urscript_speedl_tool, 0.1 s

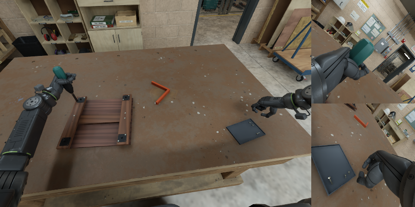R 476 523 390, 0 100 0, -73 0 68, 5, tips 15 27 91, 15 52 92, 5 37 63, -8 33 55, -18 33 50. L -374 402 529, 80 0 60, 60 9 -80, 0, tips 11 -37 97, 18 -23 95, 6 -33 65, -8 -32 64, -19 -31 62. Base. Camera 592, 0 76 66, 100 0 0

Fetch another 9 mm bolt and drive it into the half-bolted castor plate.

speedl(in_tool([0.000, 0.000, 0.000, 0.00, 0.00, 0.00]), a=5) # right
rq_move(242) # right
set_thumb([0.000, 0.000, 0.000]) # right
set_index([0.000, 0.000, 0.000]) # right
set_middle([0.000, 0.000, 0.000]) # right
set_ring([0.000, 0.000, 0.000]) # right
set_little([0.000, 0.000, 0.000]) # right
speedl(in_tool([-0.006, -0.003, -0.003, 0.00, 0.00, 0.00]), a=5) # left
rq_move(255) # left
set_thumb([0.000, 0.000, 0.000]) # left
set_index([0.000, 0.000, 0.000]) # left
set_middle([0.000, 0.000, 0.000]) # left
set_ring([0.000, 0.000, 0.000]) # left
set_little([0.000, 0.000, 0.000]) # left
set_base([0.000, 0.000, 0.00])
